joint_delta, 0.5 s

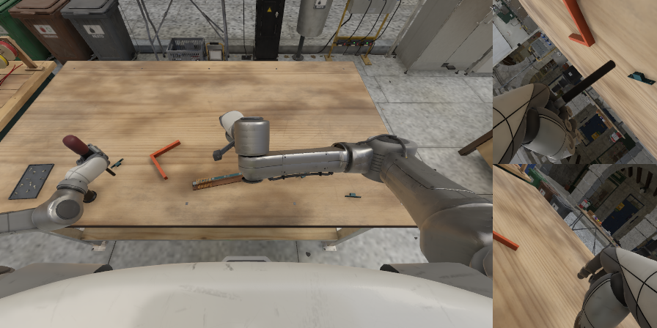R joints 50 27 -76 123 6 -87 72, 539 51 172, 23 1 -97, 89 41 21, 74, tips 9 -10 133, 16 112 134, 7 47 81, -11 43 72. L joints 14 87 -74 106 -71 -61 60, 507 527 157, 76 65 -2, -64 76 12, 0, tips 23 -66 114, 22 -45 69, 6 -42 69, -10 -39 65. Torso joints 760. Base. Head 0 58. Camera 124 3 684, 53 0 -85, 0 -100 0

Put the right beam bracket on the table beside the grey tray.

R474461484522574380626500t500500500i500500501m500500500r501500500 L501501500502502503502500t501496497i500495493m499491496r499493492
